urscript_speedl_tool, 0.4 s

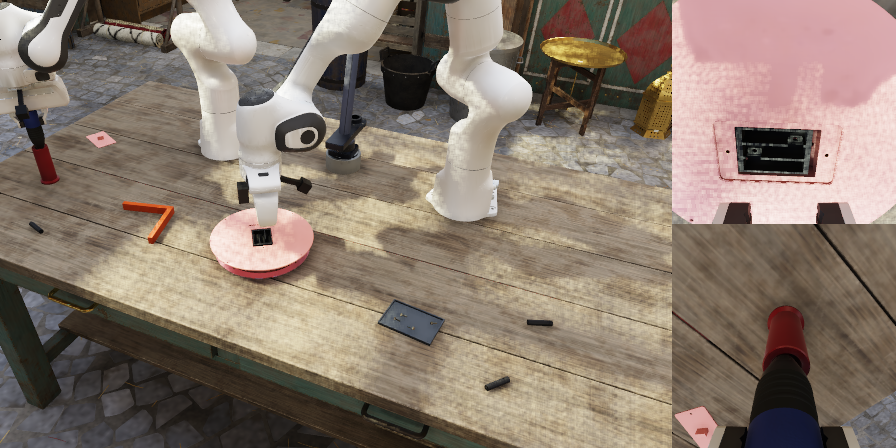R -767 666 1337, 0 100 0, -93 1 -37, 37. L -149 740 1044, -1 100 1, 21 1 -98, 34. Camera 1603, 1 59 81, 100 -2 0

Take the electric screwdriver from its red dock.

speedl(in_tool([-0.001, 0.004, -0.154, -0.01, -0.01, 0.00]), a=5) # right
rq_move(166) # right
speedl(in_tool([0.126, 0.145, 0.001, -0.01, 0.00, -0.62]), a=5) # left
rq_move(189) # left
